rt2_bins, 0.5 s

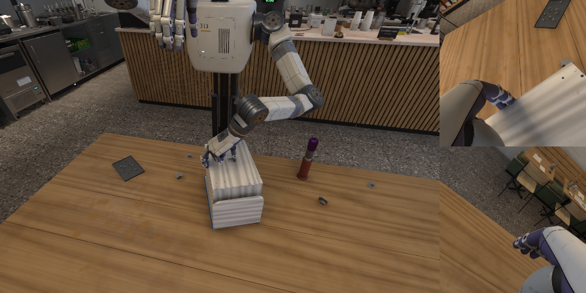R 611 47 604, 0 0 -100, 100 0 0, 96, tips 15 -12 123, 21 106 124, 4 106 125, -13 107 122, -28 104 102. L 550 114 205, -8 7 -99, -37 92 10, 79, tips 15 -3 125, 24 -97 126, 7 -96 125, -10 -43 55, -21 -42 51. Base. Camera 1101 232 712, -77 -17 -62, -22 98 0

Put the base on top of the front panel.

0 128 128 128 128 128 128 0 128 128 128 128 128 128 128 128 128 128 128 128 128 128 128 127 131 127 128 128 128 86 128 129 129 128 130 128 128 129 128 128 128 128 128 128 128 128 128 128
